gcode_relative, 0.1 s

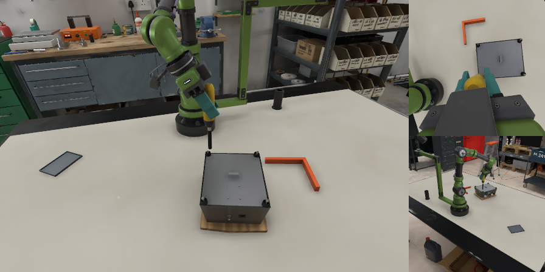R 319 -4 240, 11 49 -86, 98 -21 0, 35. Camera 825 -128 505, -82 16 -56, 22 97 -4

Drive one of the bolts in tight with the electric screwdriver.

G91 G1 X-0.8 Y-2.0 Z-1.7 A0.0 B0.0 C0.0 S0.0
